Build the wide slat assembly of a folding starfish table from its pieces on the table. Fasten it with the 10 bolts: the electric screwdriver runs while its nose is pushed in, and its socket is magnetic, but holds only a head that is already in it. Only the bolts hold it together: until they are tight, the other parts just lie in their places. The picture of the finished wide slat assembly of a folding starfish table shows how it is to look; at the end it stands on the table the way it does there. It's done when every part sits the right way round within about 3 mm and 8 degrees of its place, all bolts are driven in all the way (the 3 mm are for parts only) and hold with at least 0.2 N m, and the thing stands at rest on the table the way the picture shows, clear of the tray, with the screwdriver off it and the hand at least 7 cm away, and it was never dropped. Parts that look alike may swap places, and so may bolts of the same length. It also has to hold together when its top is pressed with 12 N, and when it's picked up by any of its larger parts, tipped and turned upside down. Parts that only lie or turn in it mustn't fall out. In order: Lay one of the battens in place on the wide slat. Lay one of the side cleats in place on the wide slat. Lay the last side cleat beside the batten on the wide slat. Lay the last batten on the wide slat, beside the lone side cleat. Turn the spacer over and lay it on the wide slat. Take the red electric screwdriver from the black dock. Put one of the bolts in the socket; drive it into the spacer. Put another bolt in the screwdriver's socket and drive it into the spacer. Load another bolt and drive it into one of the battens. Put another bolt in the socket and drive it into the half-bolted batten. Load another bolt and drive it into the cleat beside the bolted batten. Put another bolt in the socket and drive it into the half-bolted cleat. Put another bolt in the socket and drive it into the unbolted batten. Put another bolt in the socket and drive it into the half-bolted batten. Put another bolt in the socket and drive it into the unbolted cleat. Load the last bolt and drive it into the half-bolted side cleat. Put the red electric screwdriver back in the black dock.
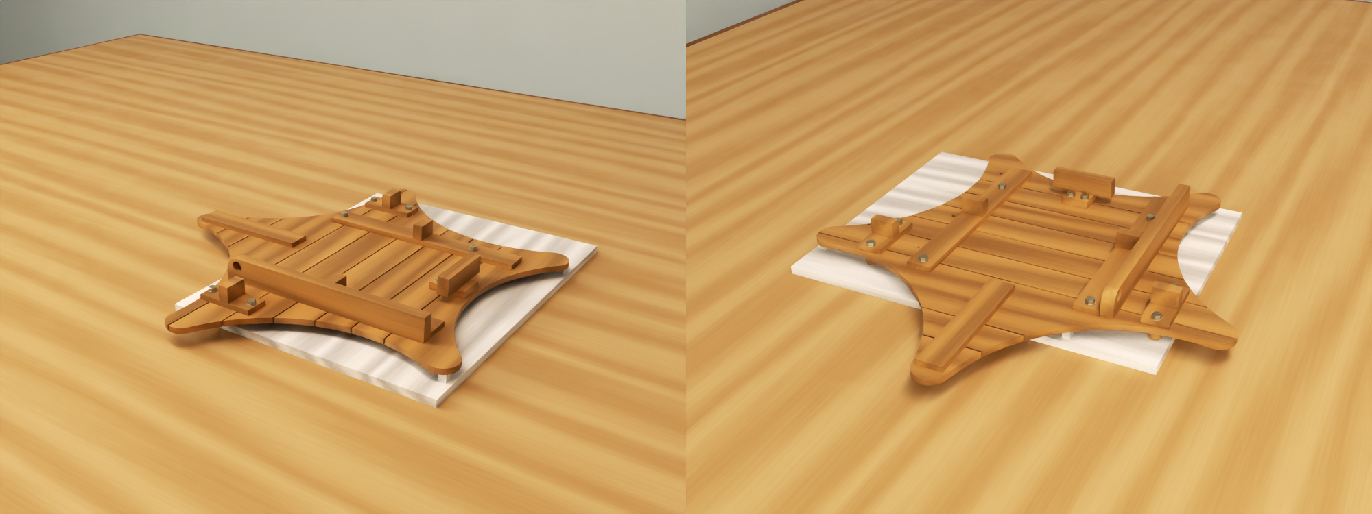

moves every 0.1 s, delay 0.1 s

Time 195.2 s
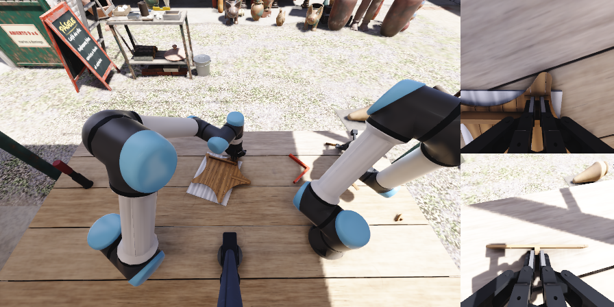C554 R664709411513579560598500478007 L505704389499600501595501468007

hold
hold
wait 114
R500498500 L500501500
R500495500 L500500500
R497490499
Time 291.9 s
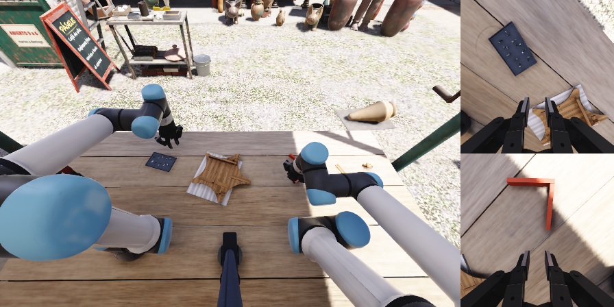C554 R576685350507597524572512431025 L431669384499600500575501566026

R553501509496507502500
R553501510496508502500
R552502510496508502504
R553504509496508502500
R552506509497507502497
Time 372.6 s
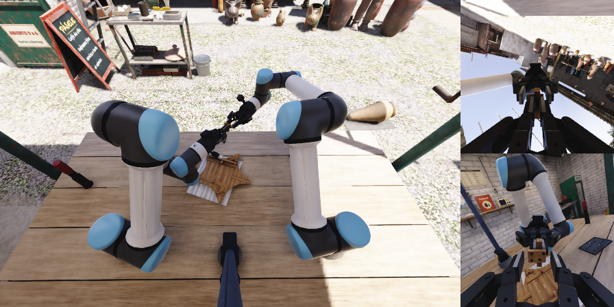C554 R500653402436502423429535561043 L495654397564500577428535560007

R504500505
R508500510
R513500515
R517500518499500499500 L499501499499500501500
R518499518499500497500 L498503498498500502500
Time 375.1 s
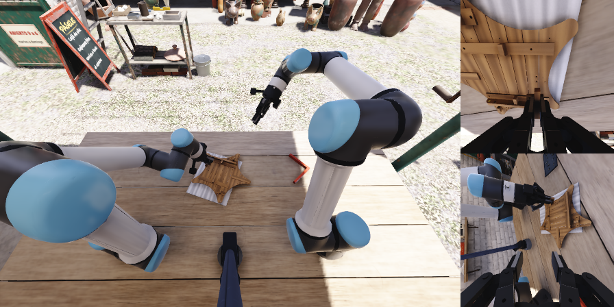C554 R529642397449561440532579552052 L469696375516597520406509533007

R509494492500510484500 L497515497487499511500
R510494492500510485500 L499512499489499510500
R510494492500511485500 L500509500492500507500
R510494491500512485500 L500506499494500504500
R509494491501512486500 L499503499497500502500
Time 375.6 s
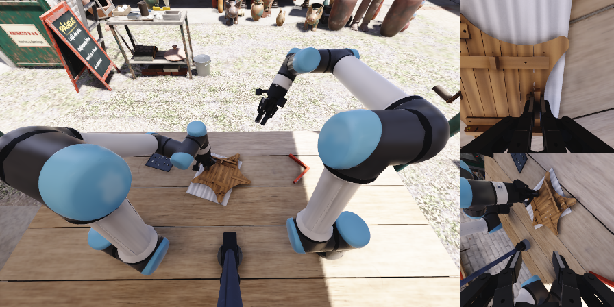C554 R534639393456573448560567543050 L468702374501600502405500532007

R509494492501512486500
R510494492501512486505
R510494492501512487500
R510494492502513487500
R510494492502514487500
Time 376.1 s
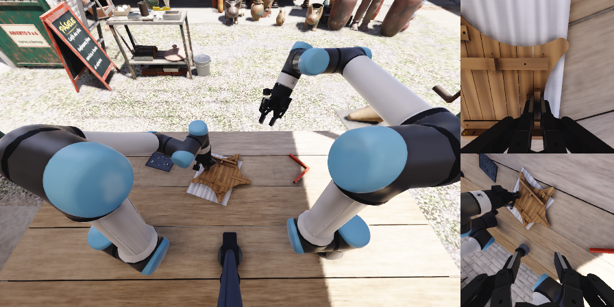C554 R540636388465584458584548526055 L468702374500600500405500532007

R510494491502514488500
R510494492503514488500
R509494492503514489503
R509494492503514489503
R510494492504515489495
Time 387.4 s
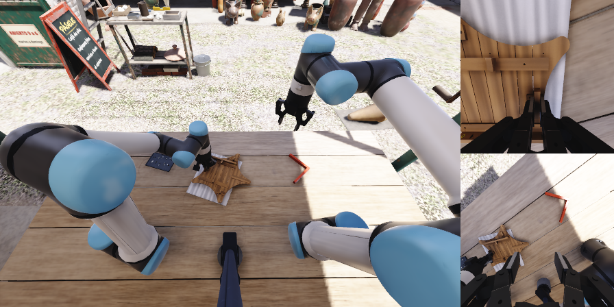C554 R557626374499600500583501444056 L468704374500600499405500533008

hold
L500503500
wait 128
L500502500
L500501500
L500500500
L500500500500500500514
L500500500500500500512
hold
hold
hold
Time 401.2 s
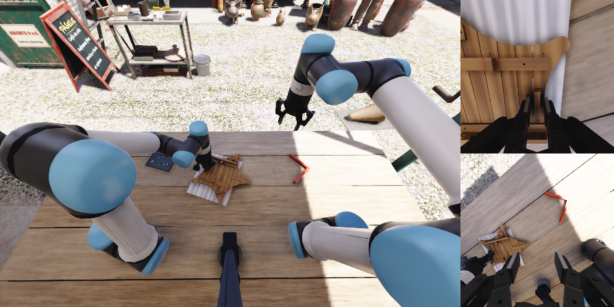C554 R557626374499600500583501444056 L468704374500600499405500533020

L500497500
L500493500
L499487500
L498481500500500500505
L492477500498499500500
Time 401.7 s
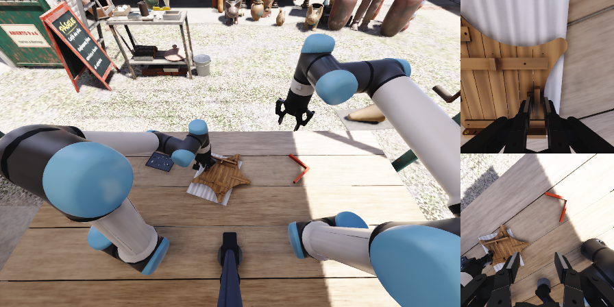C554 R557626374499600500583501444056 L468701374500600500405500533020

L483476500496499500503
L472480500493498500500
L461486499491498501503
L453491499489497501500
L449493499488497501505
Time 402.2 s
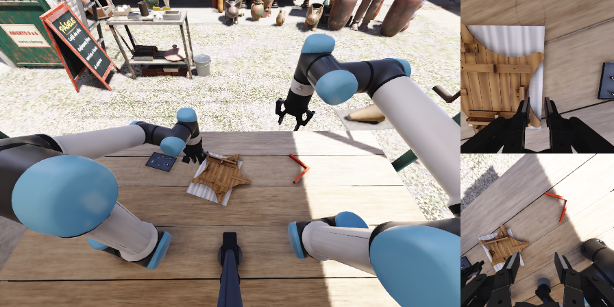C554 R557626374499600500583501444056 L456690373500600491405503530024

L447495499488497501500
L446495500488497501503
L445494500487497502500
L446494499487497502503
L447495499487497502500
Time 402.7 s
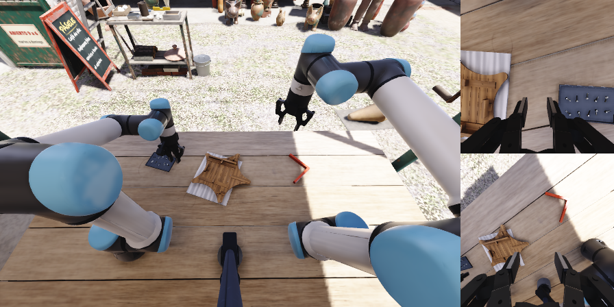C554 R557626374499600500583501444056 L427686373501595470403509523032

L446495499487497502503
L446495499488498503500
L446494499488498503503
L447495500487498502500
L445495500487498502504
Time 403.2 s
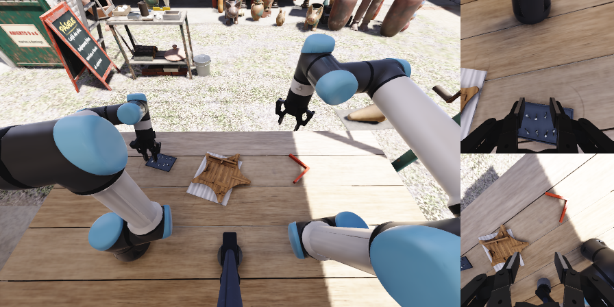C554 R557626374499600500583501444056 L398683372501587450402511516039

L446495499487498503500
L446494500487498503503
L445494500487498503500
L446495499488498503503
L446495499488498503500
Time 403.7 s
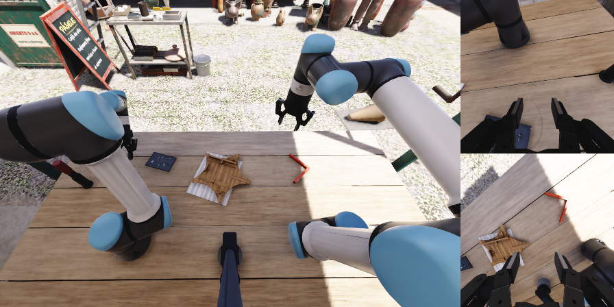C554 R557626374499600500583501444056 L369679371502573432401510508046

L445495500487498503503
L446495500487499503500
L446495499487499503503
L446495499487499503500
L447496499487499503500
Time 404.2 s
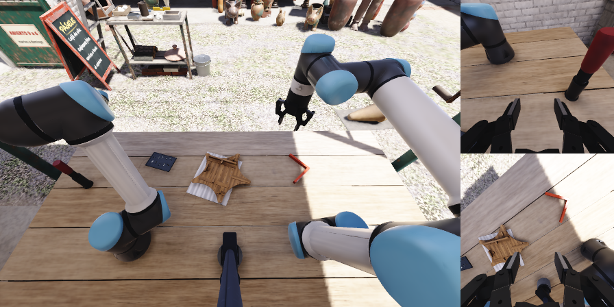C554 R557626374499600500583501444056 L340676371502557418400507503053

L452498497487499504500
L459501493487499504500
L471505490489500503500
L482508489490500502506
L491508491492500502500
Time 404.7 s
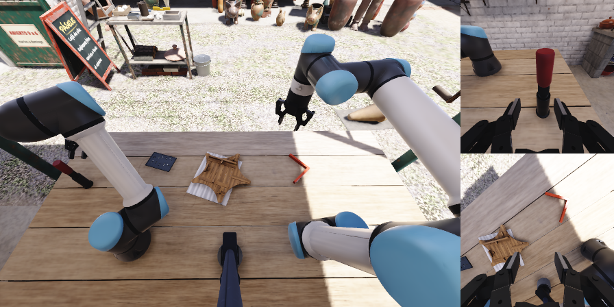C554 R557626374499600500583501444056 L317675368502538408400502499054

L496507493495500501500
L499503495498500501497
L500502498499500500500
hold
hold
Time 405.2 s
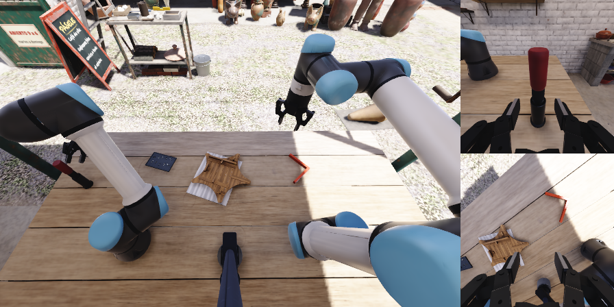C554 R557626374499600500583501444056 L315678364502531405400500498057

hold
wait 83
L500501497
L500502493
L499505487
L499507482
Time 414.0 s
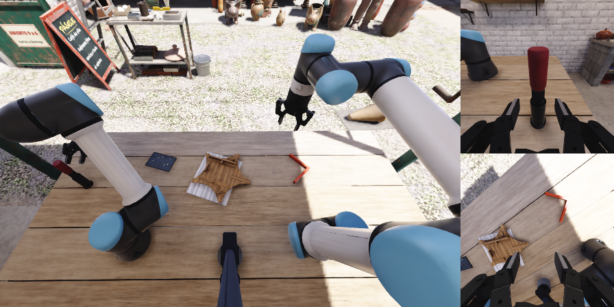C554 R557626374499600500583501444056 L315678363502531405400500498056

L499507480
L499506479
L500507480
L500506482501501501500
L500504487
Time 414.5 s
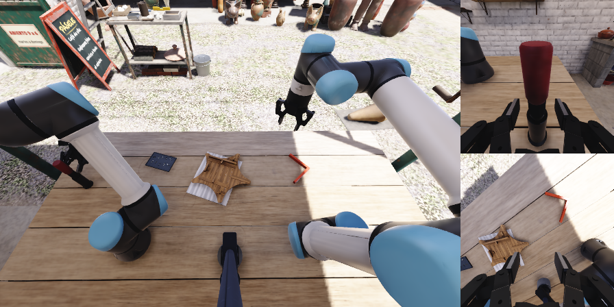C554 R557626374499600500583501444056 L314683351502530405400501498056

L501502492
L500501497500500500500
L500500499500500500460
L500500500500500500460
L500500500500500500460
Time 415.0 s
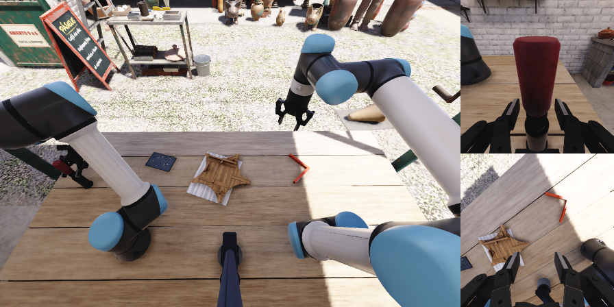C554 R557626374499600500583501444056 L314684348501531405400500499056

L500500500500500500469
hold
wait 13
L500499500
L500497500
L500491500
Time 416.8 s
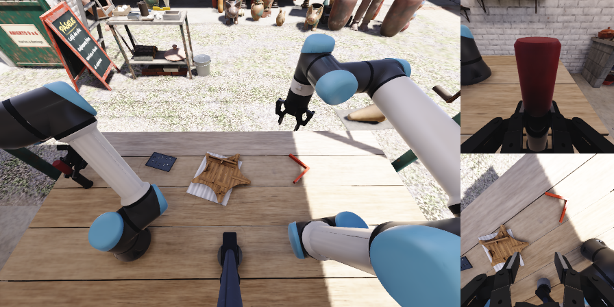C554 R557626374499600500583501444056 L314683348501531405400500499029

L500484500
L500477500
L500471500
L500468501
L500467501
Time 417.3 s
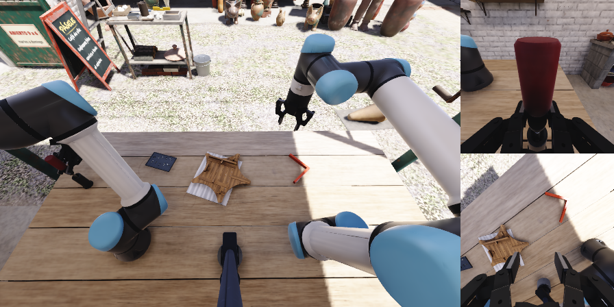C554 R557626374499600500583500444056 L314672348501531405400500499029

L501468500
L504470500
L511474501
L521480503499499500500
L531486504499498500500
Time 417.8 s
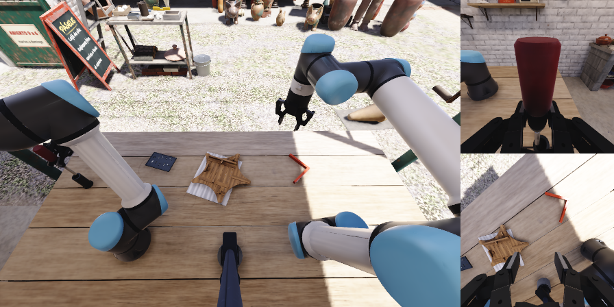C554 R557626374499600500583500444056 L320655349501531405400500498029

L540492505500498500500
L547496506500497499500
L551498506500497499500
L552499506500497500500
L552499506500497500500
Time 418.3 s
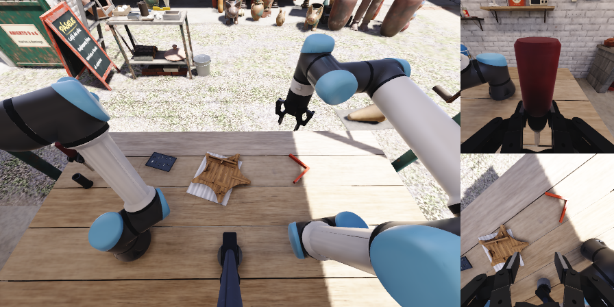C554 R557626374499600500583500444056 L342653352504531405400500495029

L552499507500497500500
L552499507501497499500
L553499506501497499500
L551499506500496500500
L552500506500496500500
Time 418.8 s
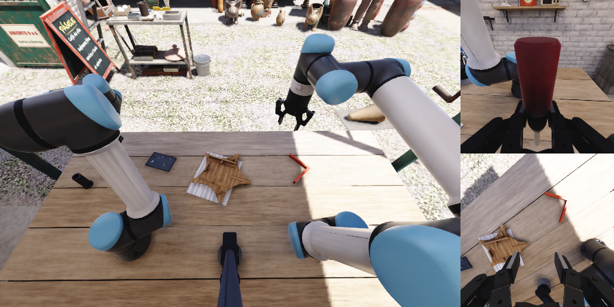C554 R557626374499600500583500444056 L371653355508531405400500492029

L553500506500497499500
L553499507500497499500
L552499507500496500500
L552499506500496500500
L552499506
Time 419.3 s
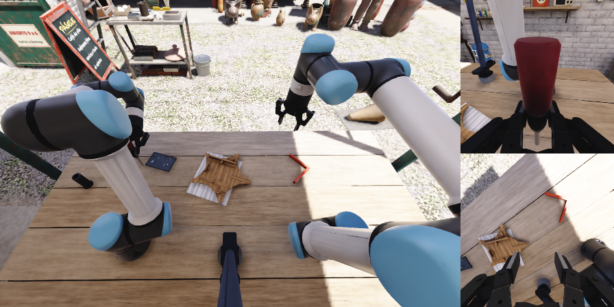C554 R557626374499600500583500444056 L399652359512531406401499487029

R498500499500499500500 L553499507500497499500
R493500499500498500500 L553499507500496499500
R486499500500496500500 L552500507500496500500
R477498501500493500500 L552500507500497500500
R466496500500490500500 L552499506500497499500
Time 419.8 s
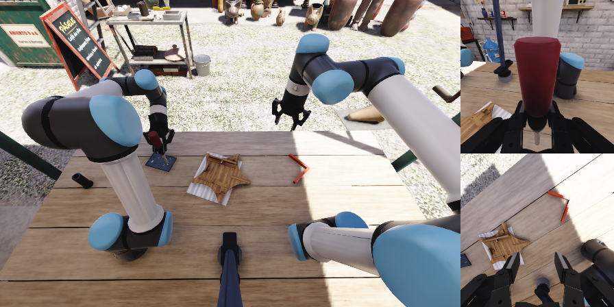C554 R552625374500600500585500448056 L428652362516531406401499483029

R457495499500488500500 L552499506500496499500
R451496499500486501500 L552500507
R449496500500485501500 L552500507500497499500
R448495500500485501500 L552500506500496499500
R448495500500485501500 L553499506500496500500
